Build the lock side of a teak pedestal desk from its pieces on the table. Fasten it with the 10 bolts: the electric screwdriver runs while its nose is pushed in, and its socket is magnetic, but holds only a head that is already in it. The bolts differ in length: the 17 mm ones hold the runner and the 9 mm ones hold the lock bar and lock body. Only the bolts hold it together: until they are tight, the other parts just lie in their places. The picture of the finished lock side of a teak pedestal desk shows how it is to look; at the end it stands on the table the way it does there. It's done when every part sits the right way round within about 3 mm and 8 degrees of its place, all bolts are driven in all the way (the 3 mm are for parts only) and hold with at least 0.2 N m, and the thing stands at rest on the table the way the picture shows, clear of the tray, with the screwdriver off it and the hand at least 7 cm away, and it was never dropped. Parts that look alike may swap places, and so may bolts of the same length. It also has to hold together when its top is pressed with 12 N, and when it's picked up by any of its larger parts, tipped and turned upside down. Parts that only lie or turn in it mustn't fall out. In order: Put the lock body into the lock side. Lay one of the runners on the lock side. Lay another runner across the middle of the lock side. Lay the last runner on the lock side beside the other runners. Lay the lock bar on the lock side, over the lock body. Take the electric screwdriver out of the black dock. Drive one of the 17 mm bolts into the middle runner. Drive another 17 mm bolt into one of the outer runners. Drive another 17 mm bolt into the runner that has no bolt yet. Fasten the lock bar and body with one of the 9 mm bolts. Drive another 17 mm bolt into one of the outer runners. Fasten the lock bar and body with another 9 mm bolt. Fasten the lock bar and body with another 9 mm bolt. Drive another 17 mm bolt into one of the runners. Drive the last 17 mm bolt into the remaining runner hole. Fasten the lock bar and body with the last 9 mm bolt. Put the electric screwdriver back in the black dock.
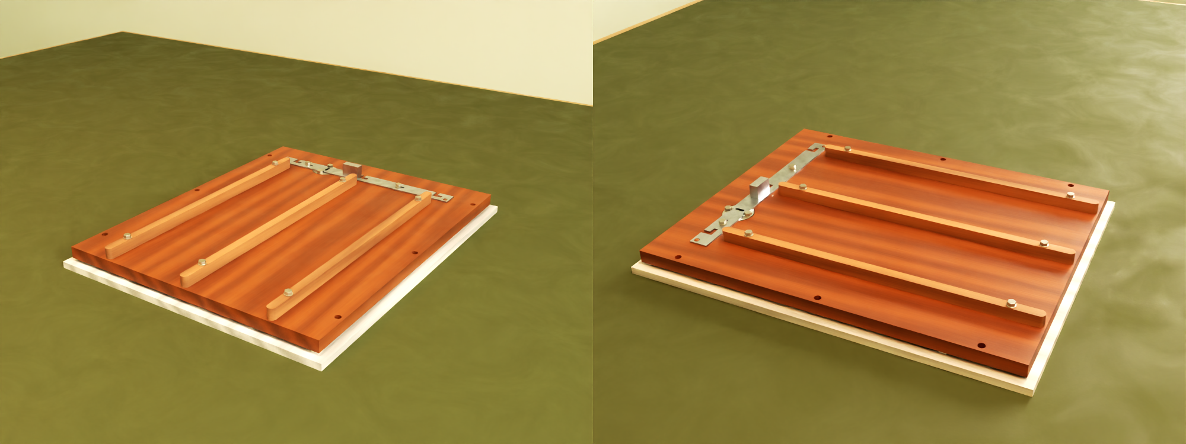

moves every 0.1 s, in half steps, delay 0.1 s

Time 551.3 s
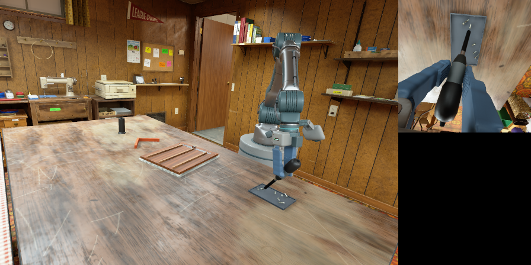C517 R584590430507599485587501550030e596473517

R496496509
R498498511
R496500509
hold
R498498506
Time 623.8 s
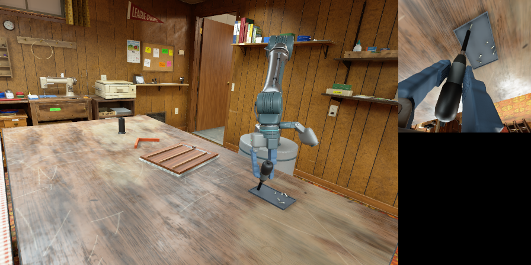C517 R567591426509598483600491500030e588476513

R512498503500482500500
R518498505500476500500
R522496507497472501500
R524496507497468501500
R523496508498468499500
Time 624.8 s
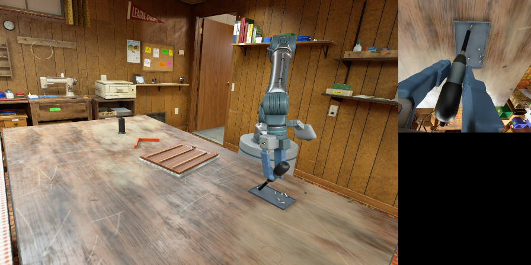C517 R577591429516598490586491550030e590476513

R520496516500468500500
R519496518500468500500
R518496519500468500500
R515496520499468497500
R515496520499468497500
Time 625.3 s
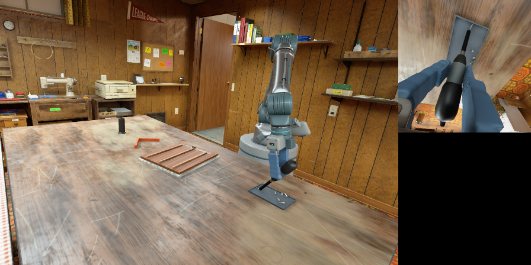C517 R582591434519598496566491574030e591475513

R514496522500466500500
R513496523500466500500
R509496518500474500500
R505496511
hold
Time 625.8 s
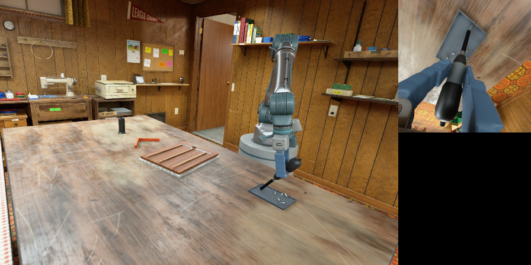C517 R584591437519598500549491587030e592475514

hold
hold
hold
R499496502498500499500
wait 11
R502496501500500500500
R503496499502500501500
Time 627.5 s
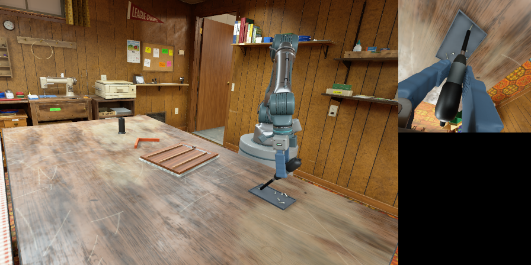C517 R584591437519598500549490586030e592475514

R508496496505502503500
R508500491510504507500
R508502488512506511500
R505506489512504511500
R506506492511504512500
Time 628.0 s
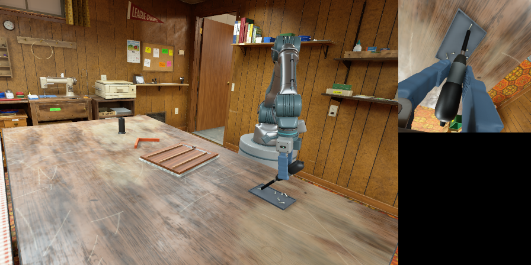C517 R586592435514599507553487584030e594478509

R506504492511506512500
R507502490510506514500
R505504489510506514500
R506508492510506514500
R507508493510506514500
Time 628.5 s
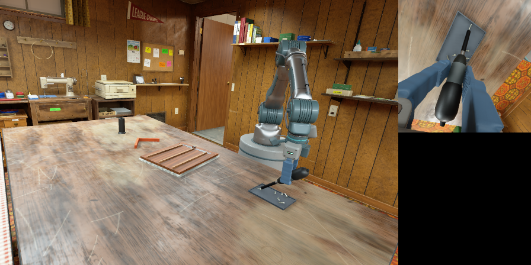C517 R587595432504598517558484580030e597483502

R507508493507504514500
R506506492506504513500
R503506495505504511500
hold
hold
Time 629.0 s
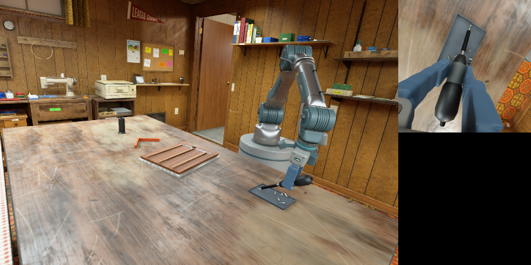C517 R589598430494597524563486576030e600487497

R501494503500500500500
hold
hold
hold
hold
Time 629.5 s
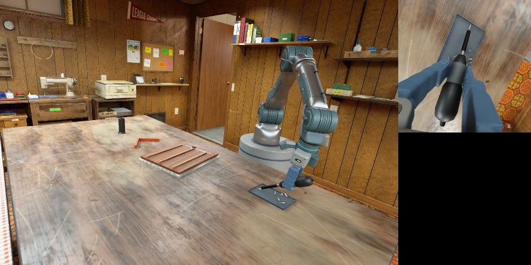C517 R589598430494597524563485576030e600488497

R501498503
R499500504
R499502504
R501500503
R501500503
hold
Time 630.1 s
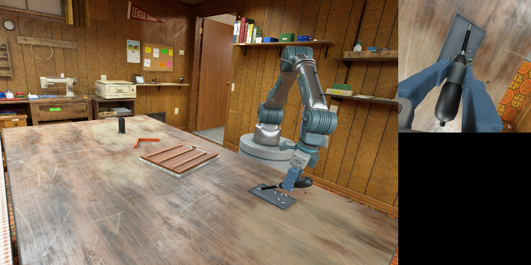C517 R589599430494597524563485576030e600488497

R499498502
R499498502
R498498503
R498498503
R498498503
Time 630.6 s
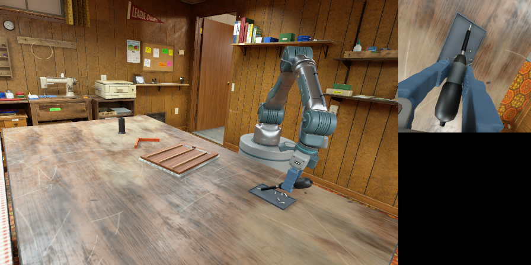C517 R588600430493597524563485576030e600488496

hold
R501496503
hold
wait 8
R499496504
hold
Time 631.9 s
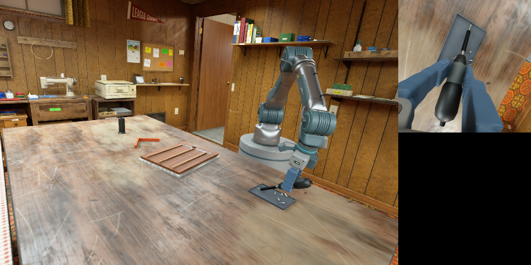C517 R588600430493597524563485576030e600488496

R497496505
hold
hold
R501496503
hold
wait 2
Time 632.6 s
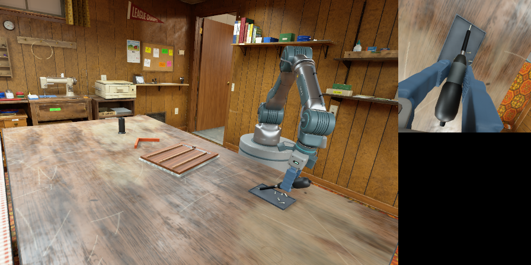C517 R588600431493597524563485576030e600488497

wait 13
R499496504
R498496503
R498496503
hold
hold
hold
hold
hold
R499498504
R498498506
hold
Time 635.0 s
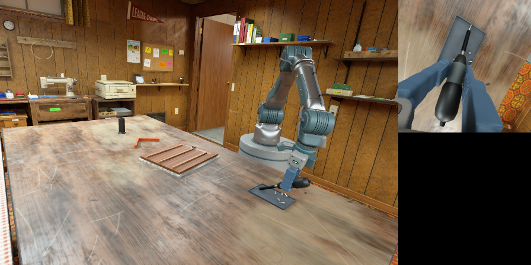C517 R587600431493597524563486576030e600487497

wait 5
R499498504
R499496504
hold
R498494503
hold
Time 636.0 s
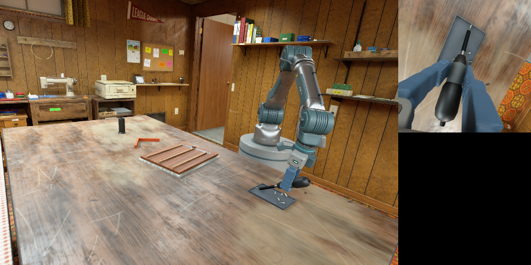C517 R587599431494597524563486576030e600487497

R498494503
hold
R501496503504500505500
R501498503506500506500
R501500503506500506500
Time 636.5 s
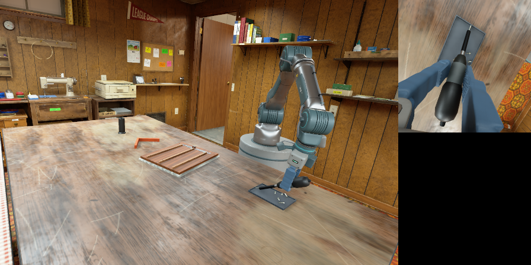C517 R587599431492596525563485576030e600488496

R499500502504500505500
R499500502504500505500
R501502503504500505500
R501502503504500505500
R501500503504500505500
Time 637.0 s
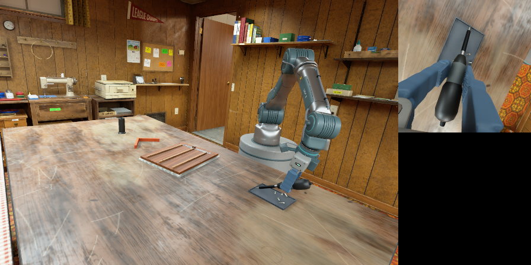C517 R587600431488595530564485575030e601491494

R499498504503500502500
R499496504502500501500
hold
hold
R498496503
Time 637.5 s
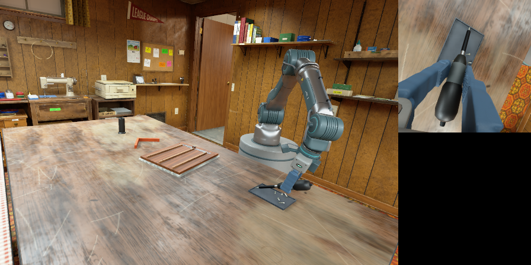C517 R588600431487594531564484575030e602491493

hold
hold
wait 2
R501494503
hold
R503494499
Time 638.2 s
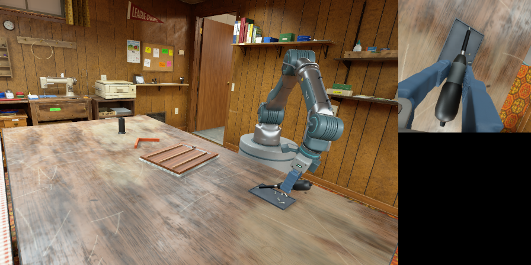C517 R587600431487594531564484575030e602491493

R506492499
R507492497
R505492496
R502492494
R502492494
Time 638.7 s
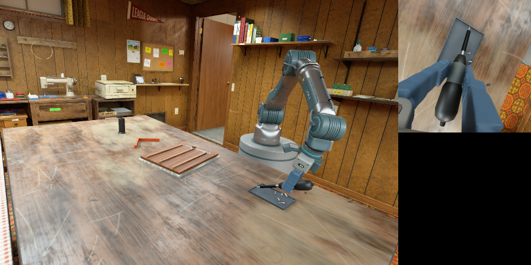C517 R588599429487594531564484575030e602492492

R500492493
R502492494
R499494497
R500494500
hold
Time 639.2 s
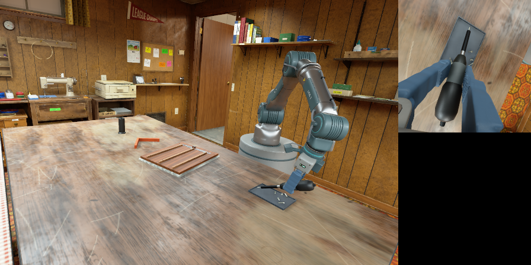C517 R589599428487594531564484575030e602493492

hold
hold
hold
hold
hold
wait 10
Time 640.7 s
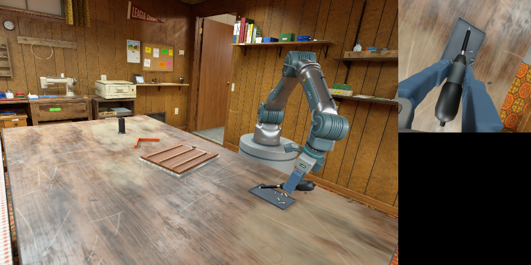C517 R588599427487594531564484575030e602493492

hold
R501490503
R501474503
R495454504497502501500
R482438505492504497500
R463434512488508492500
R440438518489512488500
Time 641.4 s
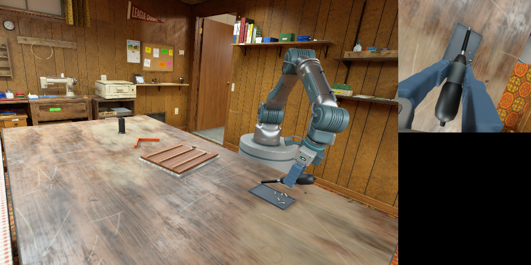C517 R586590428489595528566486574030e600487498

R421448524490518486500
R409460528490520486500
R404468532487520487500
R404476532487520487500
R404478532487522487500
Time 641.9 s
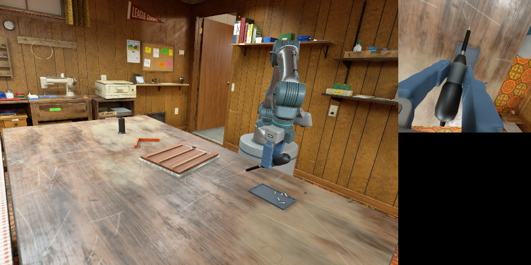C517 R565580434505598519575484565030e587480508

R403478529486522488500
R404476532483520489500
R408476537483520489500
R411478544483520489500
R409480545482520491500
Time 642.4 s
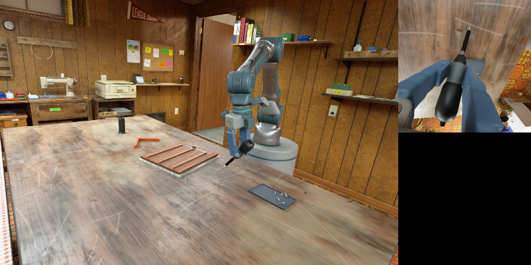C517 R541575442519598503584482552030e574478518

R408480547481520492500
R407482549481522492500
R408482551478522493500
R409484550477520494500
R411484551478520497500
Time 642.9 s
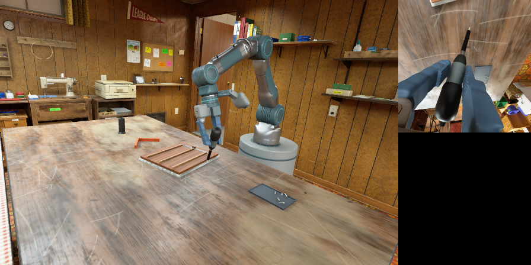C517 R517571454526595482591483539030e564476529

R409486553479520498500
R409486557478520500500
R408486559478520500500
R411488558477522502500
R413492558477522502500
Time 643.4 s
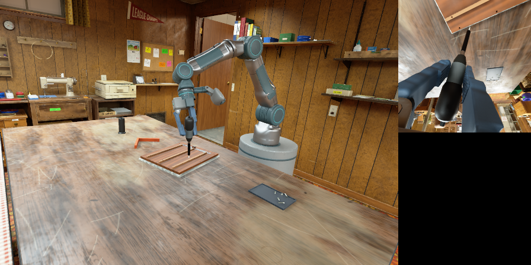C517 R491568470521588457596488524030e556477540

R417494560478520504500
R417494560479520506500
R419494559480520508500
R419492559483518508500
R424492555484516509500
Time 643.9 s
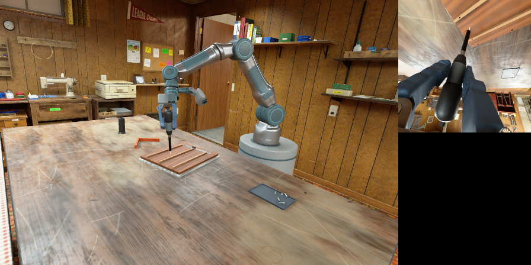C517 R470568485509579439600496508030e548479550

R432494548487516508500
R442498540488514507500
R449502536491510506500
R458510530492508504500
R469516520495506504500
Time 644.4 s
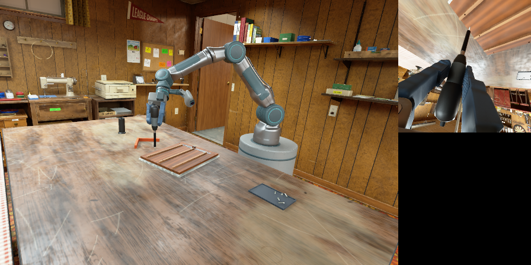C517 R455568495499573432600501499030e541483556

R482518512497504501500
R494518506
R501514503500502500500
hold
hold
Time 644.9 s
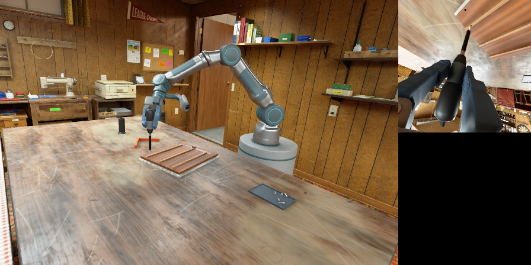C517 R452574497497572430600501496030e539485557

R503494499
hold
hold
hold
hold
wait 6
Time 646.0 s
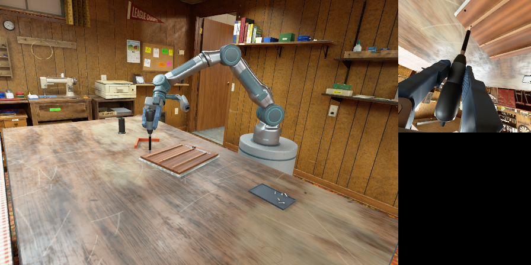C517 R452573497497572430600501496030e539485557

hold
R504496501
R504498501
R506500499
R506502499
R507502500
R504500501
R503498499
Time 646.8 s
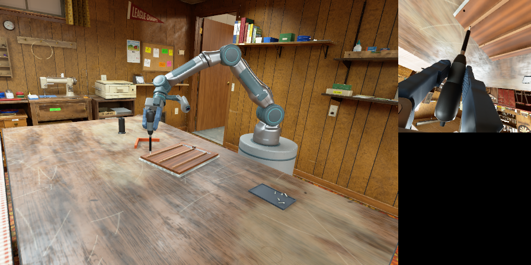C517 R452575497497572430600501496030e539485557

hold
R503498499
R503498499
R503500499
hold
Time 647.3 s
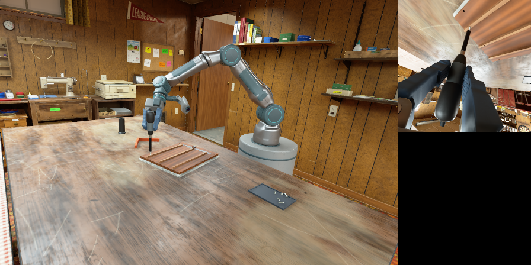C517 R452575497497572430600501496030e538486557

R504498501
R504498501
R503500499
hold
R503500499
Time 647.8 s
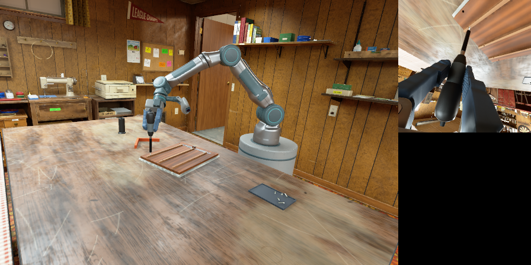C517 R452576497497572430600501496030e538486556

R503500499
R503502499
hold
R502498501
R502498501
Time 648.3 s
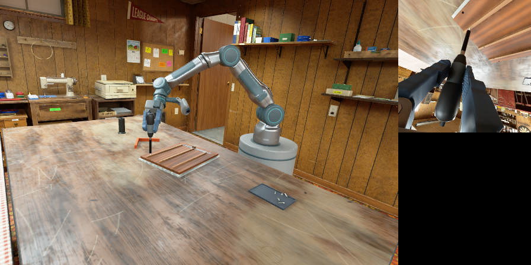C517 R452577497497572431600501496030e538486556

hold
R504498501
R504498501
R502500501
hold
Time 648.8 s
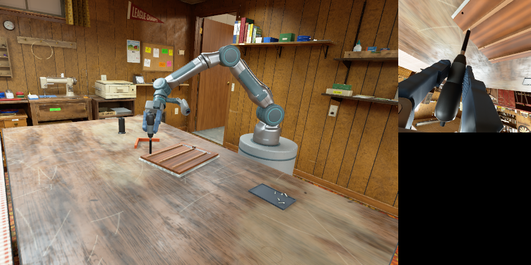C517 R452578497497572430600501496030e537486556

R503496499
hold
hold
hold
hold
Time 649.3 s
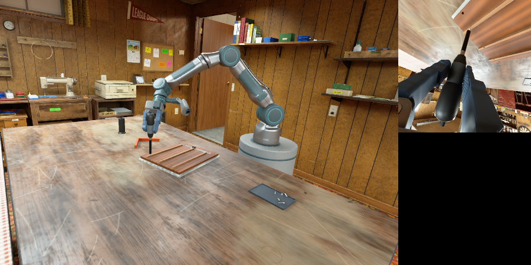C517 R452578497496572431600501496030e537486556

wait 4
R502496501
R502498501
R502502501
R503504499
hold
R503504499
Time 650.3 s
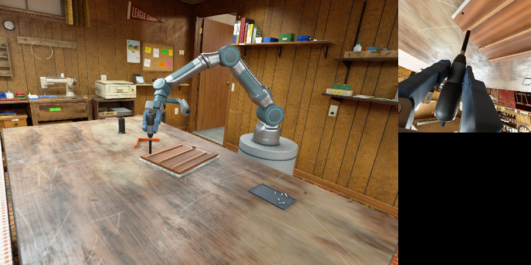C517 R452578497496572430600501496030e537487556

hold
R504504498
R506504499
R504504501
R503504502
R501504503
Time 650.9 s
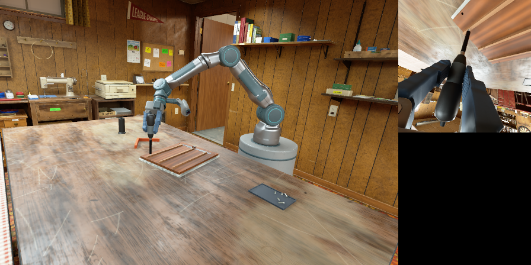C517 R452578497496572430600501496030e537487556

R499504502
R498504499
R501506498500500500500
R502504497
R502504497
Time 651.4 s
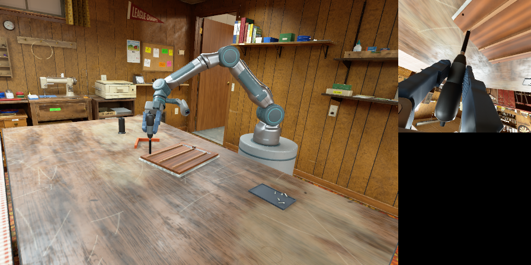C517 R452579497497571430600501496030e537487556

R505504496
hold
R504504498
R503504499
hold
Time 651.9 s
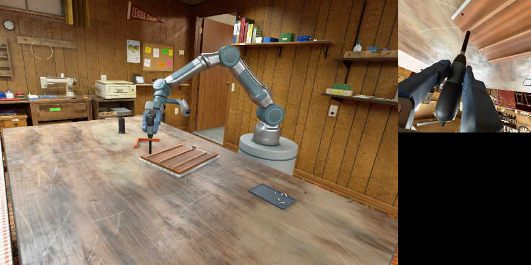C517 R452579497497572431600501496030e537487556

hold
hold
hold
R503504499
hold
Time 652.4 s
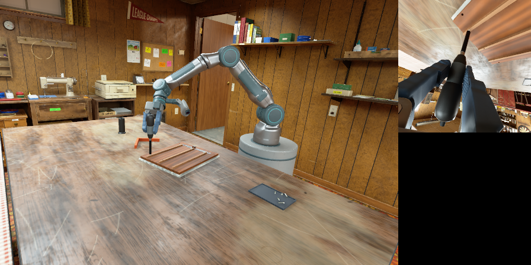C517 R452579497497572430600501496030e537487556

R503506499
hold
hold
hold
hold
